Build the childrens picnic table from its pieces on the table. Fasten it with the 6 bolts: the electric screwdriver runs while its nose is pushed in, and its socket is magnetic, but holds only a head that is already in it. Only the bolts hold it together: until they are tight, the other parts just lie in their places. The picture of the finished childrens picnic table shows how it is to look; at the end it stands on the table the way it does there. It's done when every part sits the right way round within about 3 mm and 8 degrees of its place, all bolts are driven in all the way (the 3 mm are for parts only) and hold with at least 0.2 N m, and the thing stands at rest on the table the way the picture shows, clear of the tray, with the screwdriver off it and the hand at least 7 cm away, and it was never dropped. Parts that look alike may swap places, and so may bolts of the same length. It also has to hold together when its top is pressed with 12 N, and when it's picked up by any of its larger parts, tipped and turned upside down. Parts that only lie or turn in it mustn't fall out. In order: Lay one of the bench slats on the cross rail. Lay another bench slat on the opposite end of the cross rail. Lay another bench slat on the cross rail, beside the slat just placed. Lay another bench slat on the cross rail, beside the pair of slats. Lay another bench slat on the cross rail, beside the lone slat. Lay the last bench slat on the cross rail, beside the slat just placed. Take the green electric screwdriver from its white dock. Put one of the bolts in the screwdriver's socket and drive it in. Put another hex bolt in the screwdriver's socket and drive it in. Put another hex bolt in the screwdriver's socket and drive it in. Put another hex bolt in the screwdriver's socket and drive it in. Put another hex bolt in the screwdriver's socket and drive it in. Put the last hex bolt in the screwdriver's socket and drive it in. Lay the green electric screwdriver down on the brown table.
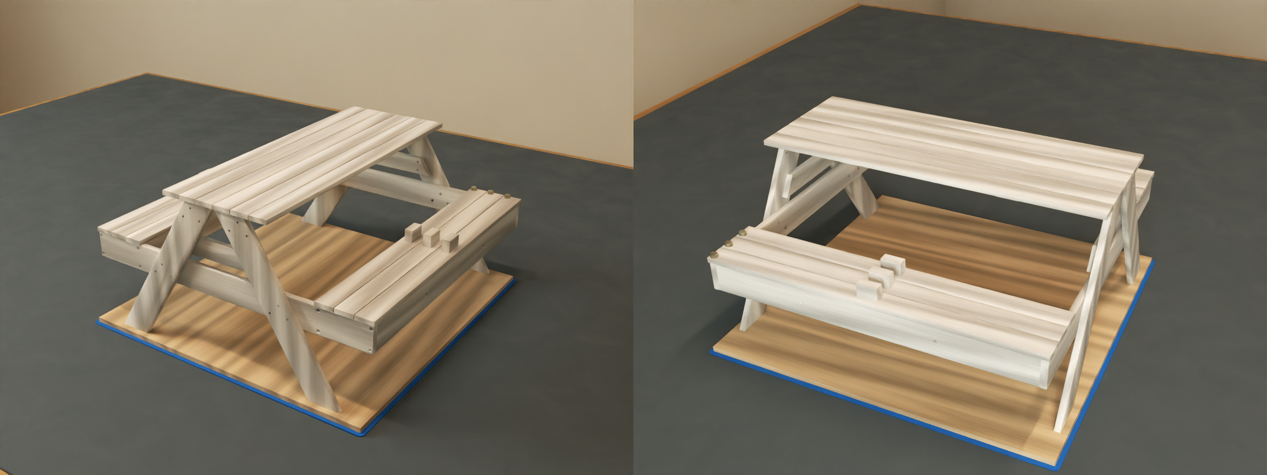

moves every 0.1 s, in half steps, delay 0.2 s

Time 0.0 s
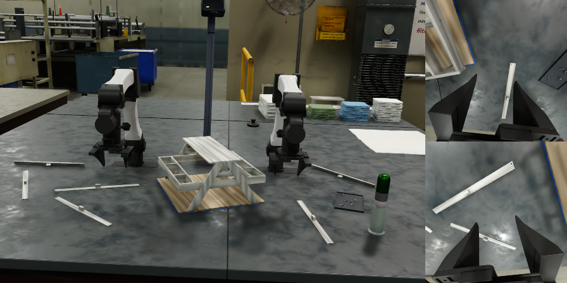C516 R421622593501600502600499496075 L568624587499600501600501497075

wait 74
R500500498500500500460
R491506484495490497460
R480514463491478494460
R470526441486462491477
R460536424481452488500
R453544412476442484500
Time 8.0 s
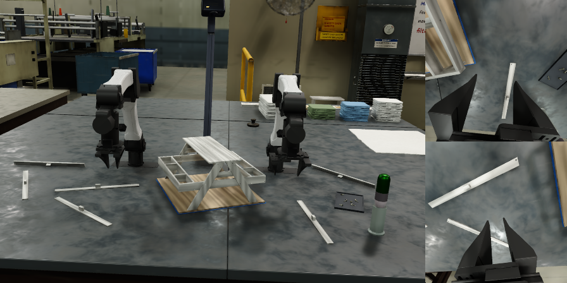C516 R417625586505600497599495514024 L568624587499600501600501497075

R448548405474436483500
R448546405472438485500
R451542410472442485500
R457536421473450487500
R464534434476458491500
